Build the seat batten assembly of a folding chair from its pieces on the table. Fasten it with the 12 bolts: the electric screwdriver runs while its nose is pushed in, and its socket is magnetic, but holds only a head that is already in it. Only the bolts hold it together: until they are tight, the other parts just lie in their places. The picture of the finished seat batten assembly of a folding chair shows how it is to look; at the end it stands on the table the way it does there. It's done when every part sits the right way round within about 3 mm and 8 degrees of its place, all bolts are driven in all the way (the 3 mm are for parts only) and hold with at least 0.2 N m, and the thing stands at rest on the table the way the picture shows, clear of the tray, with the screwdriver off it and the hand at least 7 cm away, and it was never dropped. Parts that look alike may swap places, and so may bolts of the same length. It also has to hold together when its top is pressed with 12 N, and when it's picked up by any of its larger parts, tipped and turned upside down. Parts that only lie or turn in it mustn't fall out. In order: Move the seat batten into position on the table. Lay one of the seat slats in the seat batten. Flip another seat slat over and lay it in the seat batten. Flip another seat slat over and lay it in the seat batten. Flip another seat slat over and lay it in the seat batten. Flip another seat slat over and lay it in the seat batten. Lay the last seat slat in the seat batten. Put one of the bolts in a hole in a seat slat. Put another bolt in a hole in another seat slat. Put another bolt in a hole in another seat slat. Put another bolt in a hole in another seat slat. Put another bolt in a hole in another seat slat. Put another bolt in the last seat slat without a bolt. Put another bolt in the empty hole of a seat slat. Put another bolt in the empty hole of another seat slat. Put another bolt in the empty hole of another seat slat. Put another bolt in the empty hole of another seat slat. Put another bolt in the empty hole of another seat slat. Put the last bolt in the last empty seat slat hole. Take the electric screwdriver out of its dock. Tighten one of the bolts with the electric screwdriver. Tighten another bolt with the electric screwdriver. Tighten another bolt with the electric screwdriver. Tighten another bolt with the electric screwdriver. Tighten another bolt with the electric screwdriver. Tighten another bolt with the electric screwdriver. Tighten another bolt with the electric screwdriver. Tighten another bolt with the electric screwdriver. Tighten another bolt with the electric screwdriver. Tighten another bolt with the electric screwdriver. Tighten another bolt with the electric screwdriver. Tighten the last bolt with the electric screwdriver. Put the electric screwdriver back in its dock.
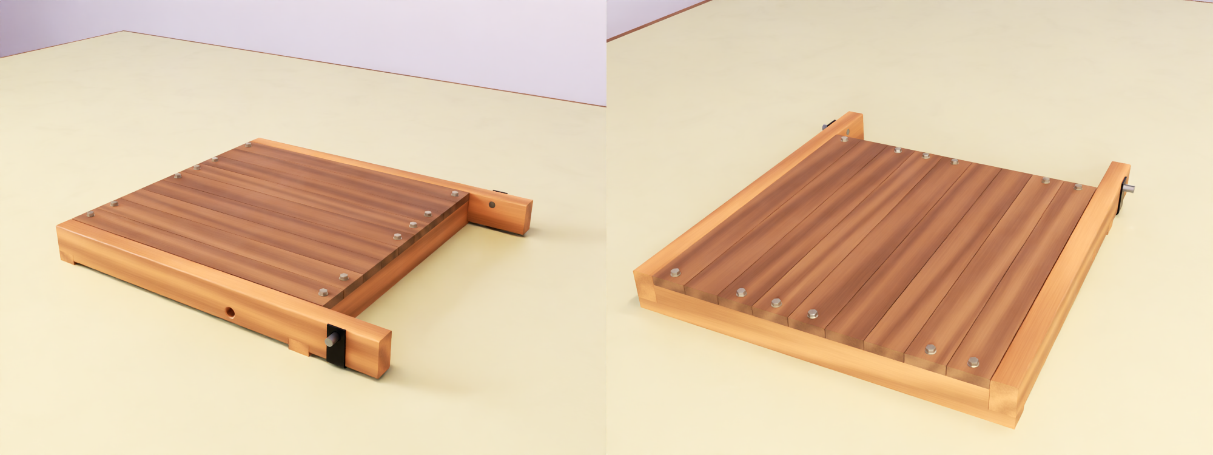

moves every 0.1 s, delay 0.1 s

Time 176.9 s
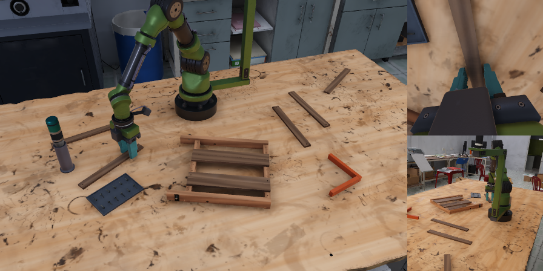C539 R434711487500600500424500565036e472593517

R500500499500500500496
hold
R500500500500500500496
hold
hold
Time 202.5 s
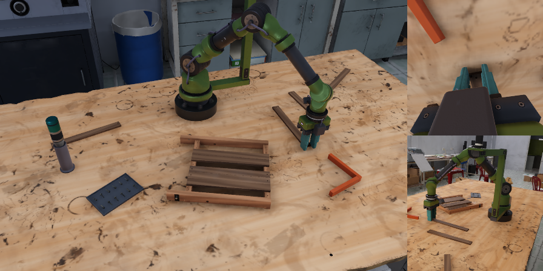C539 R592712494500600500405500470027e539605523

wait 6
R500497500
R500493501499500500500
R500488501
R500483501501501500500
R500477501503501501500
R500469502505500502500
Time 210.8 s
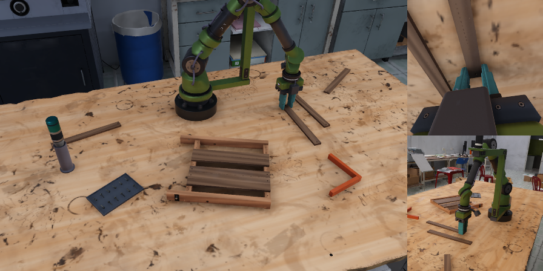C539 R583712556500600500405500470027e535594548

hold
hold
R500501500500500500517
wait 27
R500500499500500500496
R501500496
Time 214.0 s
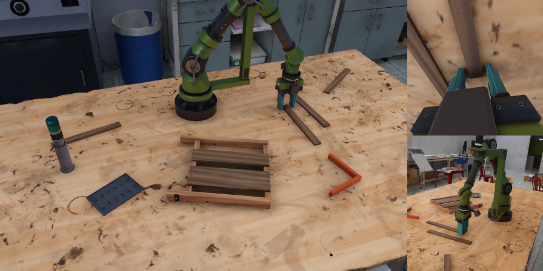C539 R583712556500600500405500470044e535594548

R503499491
R505499485
R506499481499499500496
R506499481
R506499483
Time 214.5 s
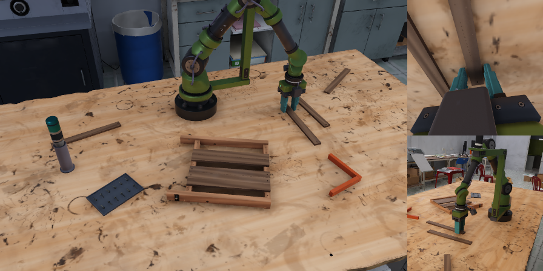C539 R585711550500600500405500470036e535594545

R504499488
R502500493500500500496
R501500497
R500500499500500500496
hold
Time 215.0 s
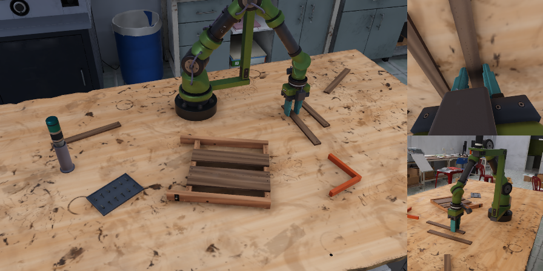C539 R587711544500600500405500470032e536595543

R500500500500500500496
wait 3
R500500500500500500496
hold
hold
Re501499507
hold
hold
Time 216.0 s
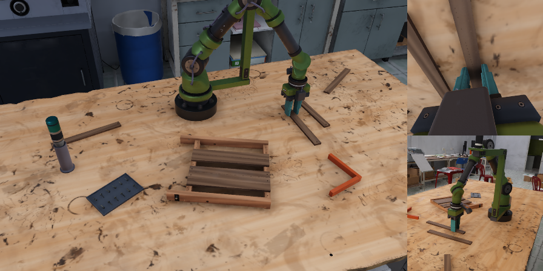C539 R587711544500600500405500470026e536595544

R500498500
R500493500
R499485498500501500500e490494493
R495477489500506500500
R490473478500511500500
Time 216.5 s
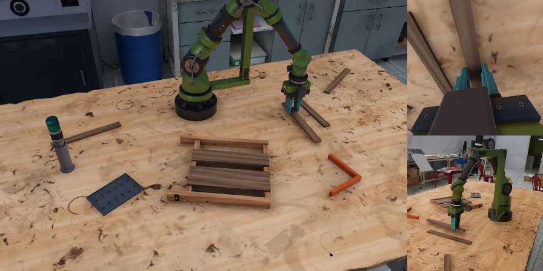C539 R586707543500600500404500471026e534593544

R484478466500516500500
R479486456500521501500
R477494453500523501500
R478498452499524500500
R478499453499524500500
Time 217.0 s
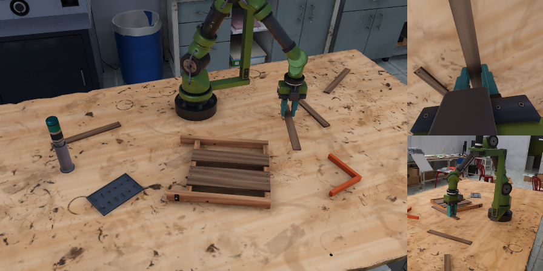C539 R576698523500600500400500507026e522588540

R478498453500525500500
R479499454500525500500
R479499455499525500500
R479499456499525500500
R479498456500525500500
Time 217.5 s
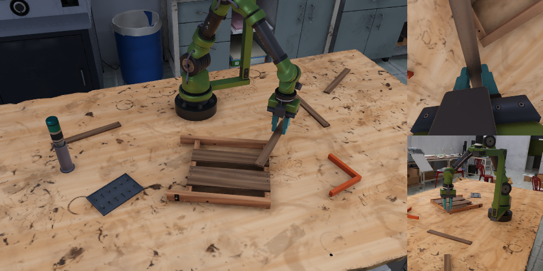C539 R564698498500600500414500552026e519588534

R479498456500525501500
R480499456500525501500
R480500455500525500500
R480499455499525500500
R479498454499524500500
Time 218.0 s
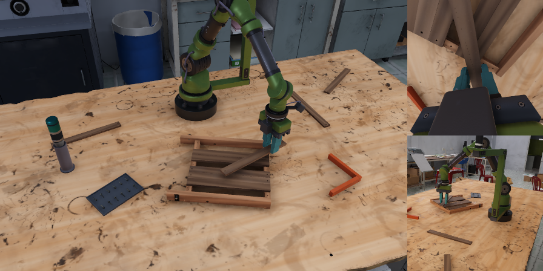C539 R553697474500600501448499585026e519591526

R478498454499524500500
R477498452500524500500e498514475
R477498452500523500500
R479500455499521500500
R481502459499519500500
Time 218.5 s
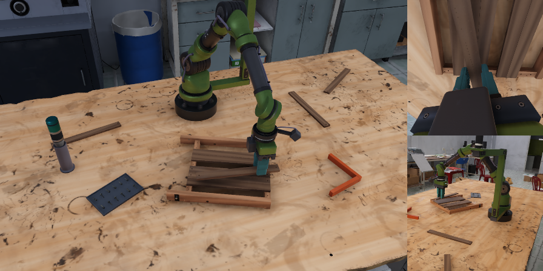C539 R540696448500600501490499600026e519599513

R484504467500515500500
R489507476500510500500
R494509486499505500500
R497508495499503500500
R500505499
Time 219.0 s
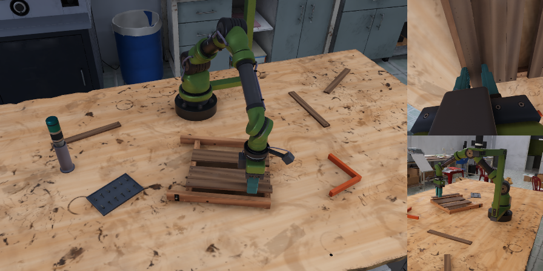C539 R534699435500600500511500599026e519607503

hold
hold
hold
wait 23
R500500500499500501500
R499502500496499501500
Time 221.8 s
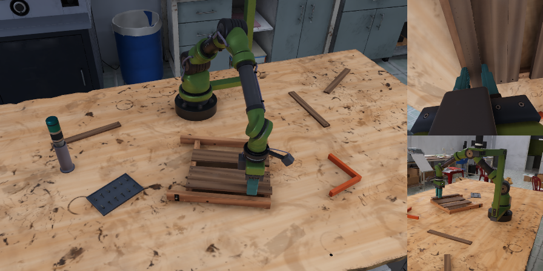C539 R534700435500600500512500599026e519608503

R499503499493499501500
R499503499493500500500
R499503499494500500500
R500504499496500501500
R500504500498500501500
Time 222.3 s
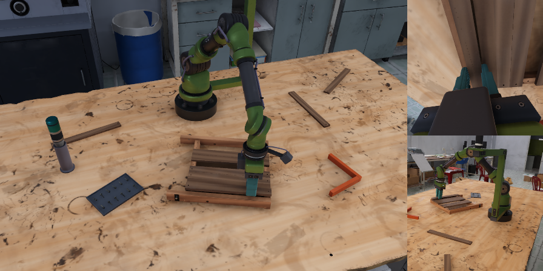C539 R533702434499599489511511599026e520605506

hold
R500501501
hold
R500500501501500500500
R500501501505500499500
R500502500508500499500
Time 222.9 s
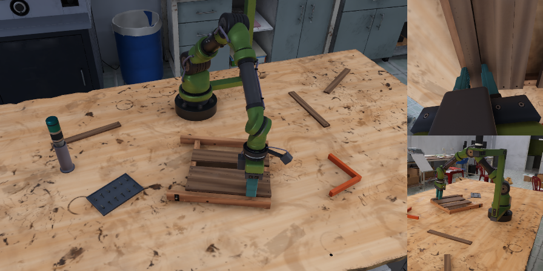C539 R533703435498599488511512599026e521605506

R500502500508500499500
R500501500506500499500
hold
R500501499
hold
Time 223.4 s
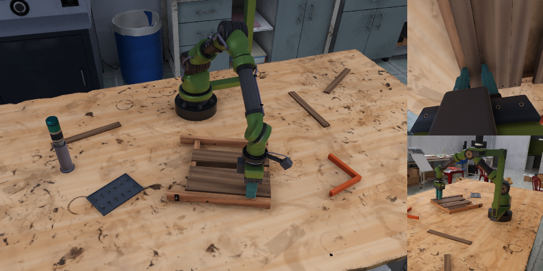C539 R533704435500600500511500599026e520609502

hold
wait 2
Re507502502
R500500500500499500515
R500500500500499500507
hold
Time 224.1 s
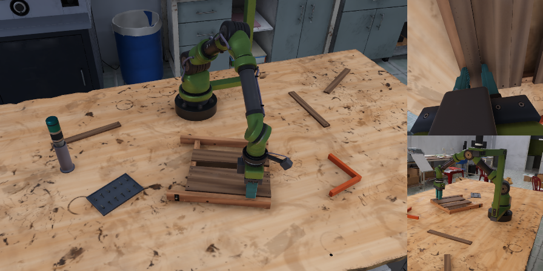C539 R533704435500600500511500599026e521609502

hold
hold
hold
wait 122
R500499500
R500494500
